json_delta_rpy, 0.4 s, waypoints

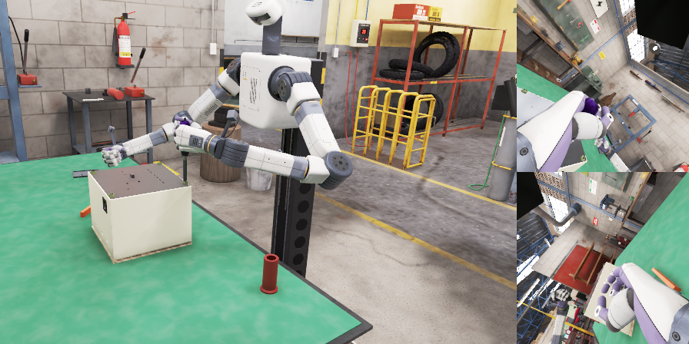R 597 -127 195, -43 86 29, 89 45 -2, 0, tips 18 37 107, 18 58 108, 6 43 74, -10 40 66, -22 39 59. L 482 235 371, -1 -100 9, -99 -1 -14, 0, tips 35 -64 102, 20 -38 67, 5 -37 67, -10 -33 63, -22 -31 60. Base. Camera 851 1444 655, -45 -83 -32, -89 46 5

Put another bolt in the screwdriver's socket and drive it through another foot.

{"right": {"position": {"x": -0.2, "y": -0.1, "z": 0.1}, "thumb": {"thumb_x": -0.1, "thumb_y": -0.1, "thumb_z": 0.0}, "index": {"index_x": 0.0, "index_y": -0.3, "index_z": -0.1}, "middle": {"middle_x": 0.0, "middle_y": 0.2, "middle_z": 0.1}, "ring": {"ring_x": -0.1, "ring_y": 0.0, "ring_z": -0.4}, "little": {"little_x": -0.2, "little_y": 0.0, "little_z": -0.3}}, "left": {"position": {"x": 0.0, "y": 0.0, "z": -2.7}, "rotation": {"roll": 0.3, "pitch": 0.0, "yaw": 0.0}, "thumb": {"thumb_x": -1.2, "thumb_y": -0.9, "thumb_z": -0.4}, "index": {"index_x": 0.8, "index_y": -6.1, "index_z": -9.0}, "middle": {"middle_x": -0.4, "middle_y": -9.0, "middle_z": -8.1}, "ring": {"ring_x": -1.3, "ring_y": -10.9, "ring_z": -9.3}, "little": {"little_x": -0.6, "little_y": -10.5, "little_z": -12.6}}, "base": {"forward": 0.1, "left": -0.2, "turn_left": 0.0}}
